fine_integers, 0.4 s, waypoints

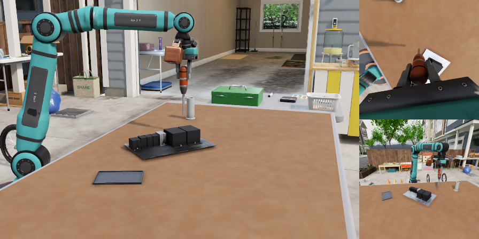R 710 207 251, 0 0 -100, 100 -6 0, 35. Camera 1116 -1372 475, -25 94 -25, 97 26 0
71024,20685,25132,-22856,-21516,13,3498

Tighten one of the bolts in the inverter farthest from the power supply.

72157,12100,21684,-23145,-21294,79,2443
